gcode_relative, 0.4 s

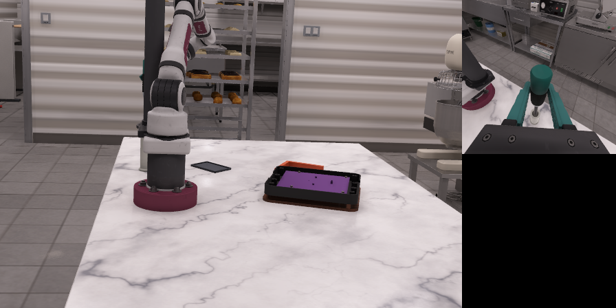R -65 337 298, -75 -40 -53, -47 88 0, 34. Camera -8 -1574 498, 11 97 -22, 99 -10 5

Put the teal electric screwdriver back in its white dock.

G91 G1 X-0.1 Y-0.1 Z-8.6 A0.0 B0.0 C0.0 S20.1
